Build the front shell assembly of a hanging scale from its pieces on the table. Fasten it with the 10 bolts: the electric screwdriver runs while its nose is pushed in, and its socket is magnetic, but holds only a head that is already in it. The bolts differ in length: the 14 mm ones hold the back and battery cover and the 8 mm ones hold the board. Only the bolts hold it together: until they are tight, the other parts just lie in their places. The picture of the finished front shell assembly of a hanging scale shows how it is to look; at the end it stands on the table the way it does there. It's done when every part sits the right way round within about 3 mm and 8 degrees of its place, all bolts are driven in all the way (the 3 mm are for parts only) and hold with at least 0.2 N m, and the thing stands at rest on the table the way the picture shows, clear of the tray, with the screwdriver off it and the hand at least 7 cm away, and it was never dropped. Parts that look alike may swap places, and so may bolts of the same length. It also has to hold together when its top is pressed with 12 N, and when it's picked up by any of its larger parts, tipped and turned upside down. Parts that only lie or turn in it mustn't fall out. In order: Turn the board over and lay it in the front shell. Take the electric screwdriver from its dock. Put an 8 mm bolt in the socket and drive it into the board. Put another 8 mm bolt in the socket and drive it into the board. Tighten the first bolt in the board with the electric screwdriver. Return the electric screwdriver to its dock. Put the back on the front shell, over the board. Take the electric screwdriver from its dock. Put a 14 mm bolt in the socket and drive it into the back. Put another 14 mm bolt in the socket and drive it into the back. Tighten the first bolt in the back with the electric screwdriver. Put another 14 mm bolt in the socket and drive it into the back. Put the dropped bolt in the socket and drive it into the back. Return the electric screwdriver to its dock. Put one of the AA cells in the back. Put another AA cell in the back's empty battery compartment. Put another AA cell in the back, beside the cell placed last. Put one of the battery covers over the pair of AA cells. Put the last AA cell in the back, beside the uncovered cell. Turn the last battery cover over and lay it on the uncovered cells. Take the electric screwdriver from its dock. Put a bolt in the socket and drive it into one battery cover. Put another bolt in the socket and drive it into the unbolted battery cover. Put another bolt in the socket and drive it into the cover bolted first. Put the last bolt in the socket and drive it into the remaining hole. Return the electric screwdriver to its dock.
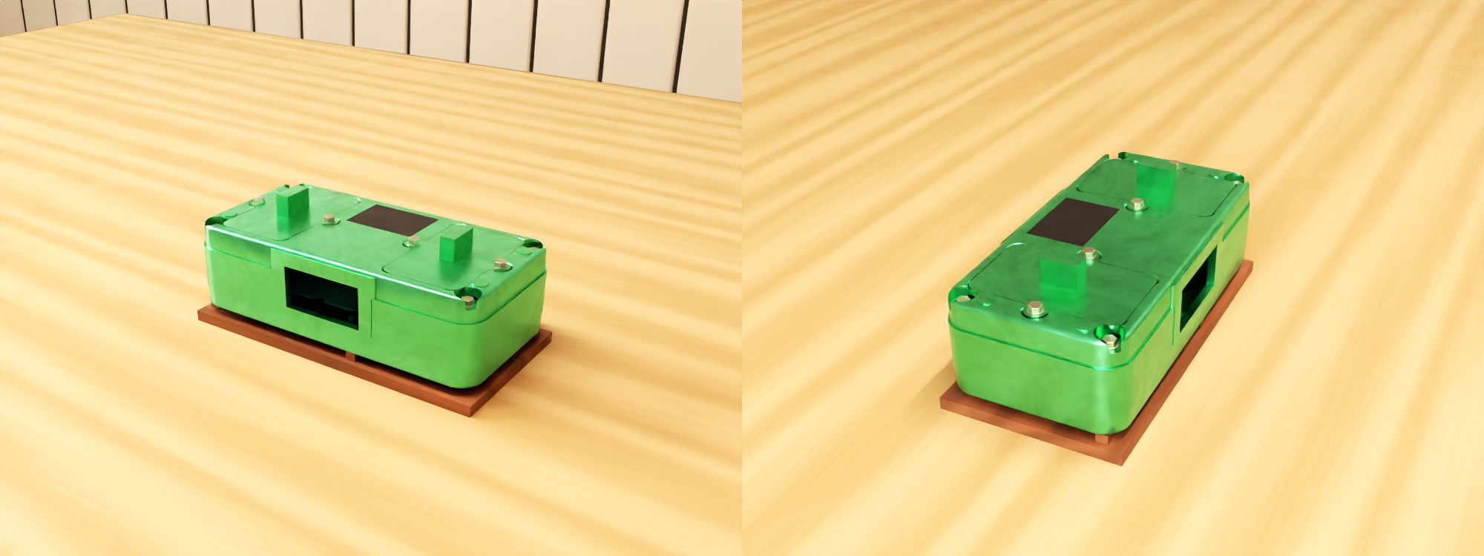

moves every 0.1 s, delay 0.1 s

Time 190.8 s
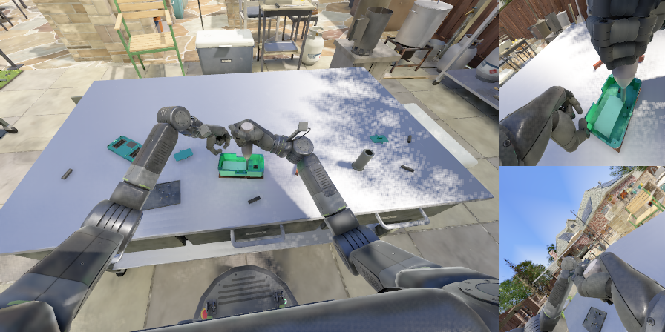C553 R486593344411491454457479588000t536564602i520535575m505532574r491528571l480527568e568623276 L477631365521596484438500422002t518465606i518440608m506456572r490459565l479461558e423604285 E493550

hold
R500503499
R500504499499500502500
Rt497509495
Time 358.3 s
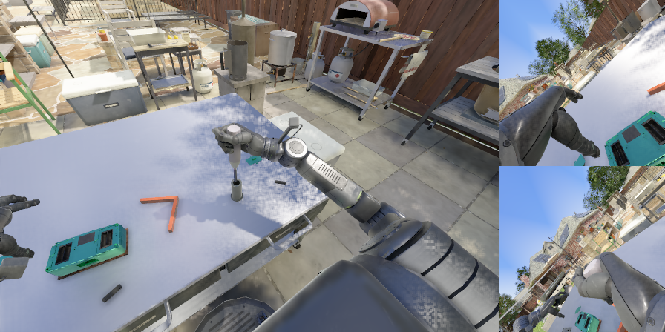C546 R480575342416492447449484584000t536564603i520536574m505536575r491530571l479528570e590608302 L379602298476588541527547416096t515511623i524396625m506396625r490460566l479461559e381592182 E468543

hold
R500498500501500499500 Li499500500m500504500
Li496499500m499521496
Lt500501500i493499499m499547480
R501499499 Li493499499m500552457
Lm501533458
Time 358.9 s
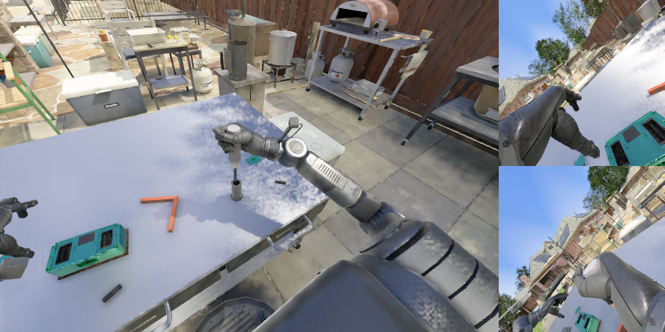C546 R480575342416492447449483584000t536564603i520536574m505536575r491530571l479528570e590608302 L379602298476588541527547416081t515512623i518397625m505434613r490460566l479461559e381592182 E468543

Lm501512475
hold
Lm500501495
hold
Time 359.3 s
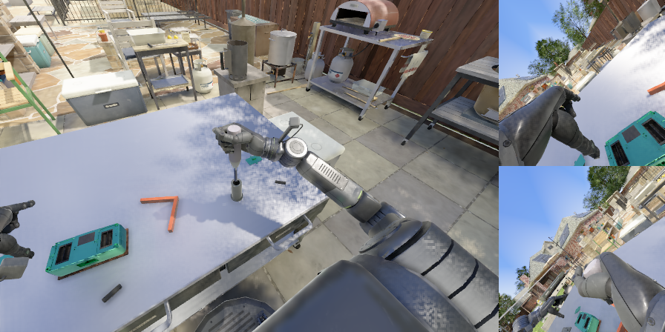C546 R480575342416492447449483584000t536564603i520536574m505536575r491530571l479528570e591608302 L379602298476588541527547416071t515512623i516397625m506456579r490460566l479461559e381592182 E468543

hold
hold
Rm498505476
Rt497511493
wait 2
Rm499505476 Lt500499500i499502500
R495496500t498511492 L500501499t500494501i499507501
R489492499500498498500 L499503497499499499500t501488501i500511500
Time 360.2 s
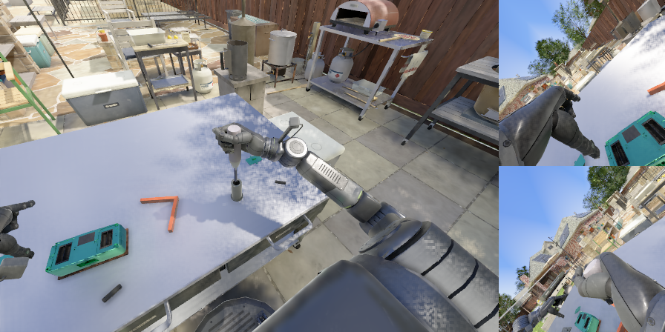C546 R480575342416492447449483584000t536564603i520536574m505536575r491530571l479528570e591608302 L379602298476588541527547416070t515511623i515398625m506456575r490460566l479461559e381592182 E468543

R478486499499496498500 L498507493497498497500t500487500i500507499
R468480498499494498500 L496512489495497496500t500488495i500504498
R458475498499493498500 L494519484493497495500t500488488i500506490
R452471498499492497500 L492524481492496494500t501488484i501512483
